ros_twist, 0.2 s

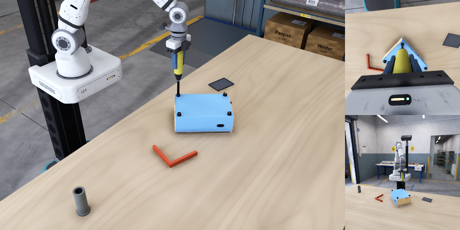R 466 252 256, 0 0 -100, -5 100 0, 38. Base. Camera 1318 -759 978, -53 60 -60, 75 66 0

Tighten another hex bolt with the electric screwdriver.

twist: {linear: {x: 0.000, y: 0.000, z: 0.000}, angular: {x: 0.00, y: 0.00, z: 0.00}}
gripper: {position: 0.028}
cmd_vel: {linear: {x: 0.000, y: 0.000}, angular: {z: 0.00}}
